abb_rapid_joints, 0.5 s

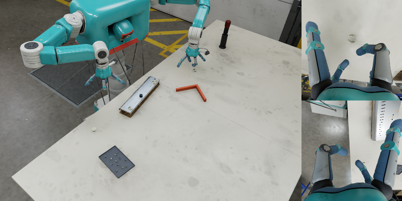R joints 70 81 -64 134 -88 85 -75, 341 -291 140, 0 0 -100, 80 -59 0, 30, tips 0 -22 111, 95 0 110, 0 22 111, -96 0 108. L joints 72 67 -81 113 -97 73 40, 421 278 44, 0 0 -100, 93 -37 0, 27, tips 0 22 109, 90 0 114, 0 -18 109, -87 0 115. Torso joints 381. Base. Camera 1307 -829 1091, -54 47 -70, 66 75 0
T_ROB_R: MoveAbsJ [69.5,80.6,-63.8,133.7,-87.7,84.8,-74.8], vmax, fine, tool0;
T_ROB_R: g_MoveTo 29.7;
T_ROB_R: Set_thumb [0.0,-21.5,111.3];
T_ROB_R: Set_index [95.1,0.0,109.6];
T_ROB_R: Set_middle [0.0,21.5,111.3];
T_ROB_R: Set_ring [-96.0,0.0,108.5];
T_ROB_L: MoveAbsJ [72.2,66.8,-81.3,112.7,-97.0,73.3,40.4], vmax, fine, tool0;
T_ROB_L: g_MoveTo 27.2;
T_ROB_L: Set_thumb [0.0,22.4,109.4];
T_ROB_L: Set_index [89.7,0.0,114.1];
T_ROB_L: Set_middle [0.0,-18.3,108.6];
T_ROB_L: Set_ring [-86.8,0.0,115.1];
Set_torso [381.4];
Set_base [0.0,0.0,0.0];

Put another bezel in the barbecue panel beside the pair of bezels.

T_ROB_R: g_MoveTo 29.3;
T_ROB_R: Set_index [96.3,0.0,109.0];
T_ROB_R: Set_middle [0.0,21.9,111.2];
T_ROB_R: Set_ring [-96.1,0.0,108.4];
T_ROB_L: MoveAbsJ [69.2,70.8,-82.3,129.9,-104.0,73.4,47.4], vmax, fine, tool0;
T_ROB_L: g_MoveTo 34.5;
T_ROB_L: Set_thumb [0.0,24.1,111.2];
T_ROB_L: Set_index [95.0,0.0,109.9];
T_ROB_L: Set_middle [0.0,-23.9,111.5];
T_ROB_L: Set_ring [-96.1,0.0,108.6];
